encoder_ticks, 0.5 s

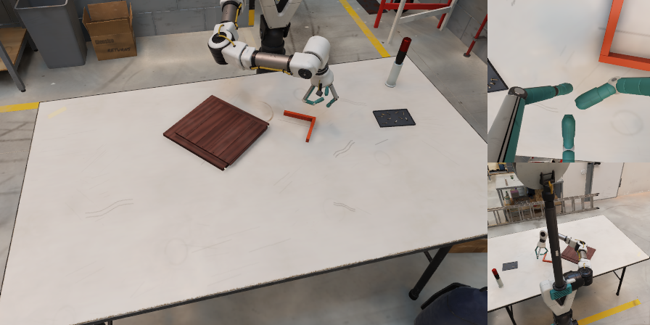R joints 88 27 -69 76 -88 90 14, 631 21 832, -8 36 -93, -85 -52 -13, 8, tips 0 0 200, 13 8 146, -14 8 146. Torso joints 206. Base. Camera 1639 -593 1783, -63 17 -76, 25 97 1
3048,2351,1266,2909,1048,3067,2208,8,0,0,200,13,8,146,-14,8,146,206,0,0,2048

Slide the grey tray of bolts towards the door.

3050,2187,1263,2777,1013,2973,1824,8,0,0,200,14,8,146,-14,8,146,206,0,0,2048
